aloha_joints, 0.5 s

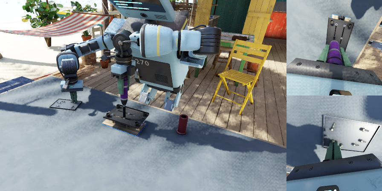R joints 87 57 -64 113 73 -97 -170, 457 -300 16, -3 -4 -100, 66 -75 0, 3. L joints 142 22 -100 97 109 -86 -18, 498 69 203, 0 0 -100, -100 0 0, 33. Torso joints 344. Base. Camera 1107 476 566, -78 -40 -47, -47 88 4
[2.479, 0.393, -1.747, 1.685, 1.899, -1.499, -0.319, 0.30, 1.527, 0.994, -1.118, 1.978, 1.271, -1.688, -2.964, 0.03, 0.344, 0.000, 0.000, 0.000]

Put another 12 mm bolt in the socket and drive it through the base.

[2.468, 0.396, -1.752, 1.693, 1.888, -1.487, -0.315, 0.00, 1.527, 0.993, -1.118, 1.976, 1.271, -1.688, -2.965, 0.00, 0.344, 0.000, 0.000, 0.000]
